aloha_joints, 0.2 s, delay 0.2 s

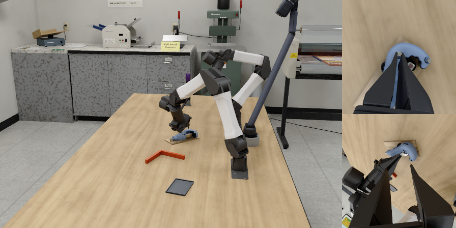R joints 21 -40 119 67 72 -96, 265 -212 211, 40 47 -79, -71 -38 -59, 33. L joints 36 23 101 43 57 102, 317 -45 71, -17 -55 -82, -89 43 -10, 6. Camera 153 1757 693, 13 -95 -30, -99 -14 0
[0.627, 0.404, 1.769, 0.752, 0.997, 1.778, 0.08, 0.361, -0.701, 2.073, 1.170, 1.264, -1.677, 0.44]

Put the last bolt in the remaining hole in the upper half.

[0.628, 0.408, 1.775, 0.746, 0.997, 1.778, 0.00, 0.361, -0.701, 2.073, 1.170, 1.264, -1.677, 0.45]
